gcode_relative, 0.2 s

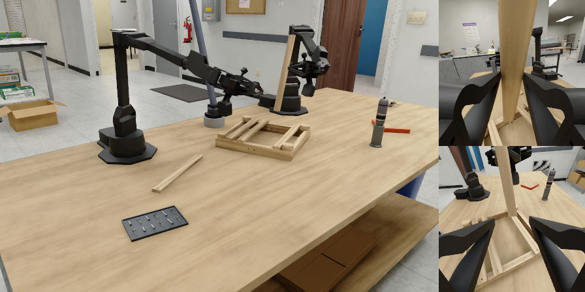R 369 -107 244, 0 93 -37, 100 0 0, 48. L 355 75 301, -12 -99 6, -98 11 -15, 28. Camera 1199 -961 512, -71 59 -37, 64 77 0

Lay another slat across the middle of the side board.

T2 G91 G1 X-0.3 Y-37.8 Z-11.1 A-7.1 B3.5 C-0.4 S18.1
